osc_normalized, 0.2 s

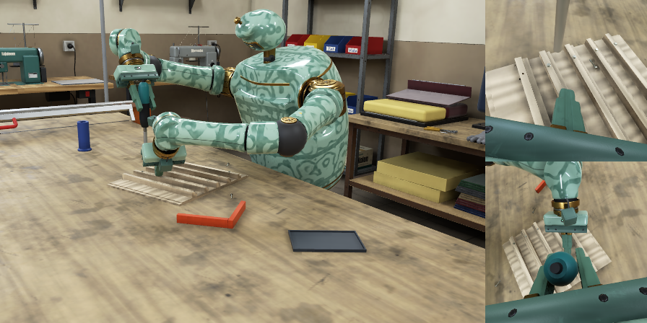R 616 5 217, 0 60 -80, 100 0 0, 30. L 605 54 38, -18 -69 -70, -97 26 -1, 0. Base. Camera 1205 1283 439, -57 -78 -26, -81 58 2

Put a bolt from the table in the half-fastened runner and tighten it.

[-0.162, 0.071, 0.037, 0.000, 0.000, 0.000, 0.98, 0.001, 0.001, 0.096, 0.006, -0.003, 0.001, 0.99, 0.000, 0.000, 0.000]
